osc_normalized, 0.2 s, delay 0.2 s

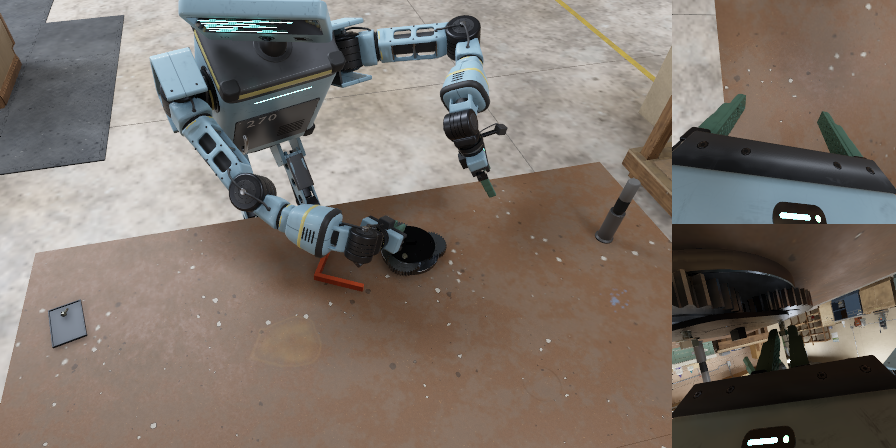R 550 148 60, -39 79 -47, -90 -43 3, 14. L 560 436 116, 27 43 -86, 85 -53 1, 101. Base. Camera 1313 -437 1078, -61 32 -73, 47 88 -1

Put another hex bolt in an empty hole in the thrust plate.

[0.007, -0.001, -0.026, 0.010, 0.002, 0.012, 1.00, 0.000, 0.000, 0.000, 0.000, 0.000, 0.000, -0.84, 0.000, 0.000, 0.000]
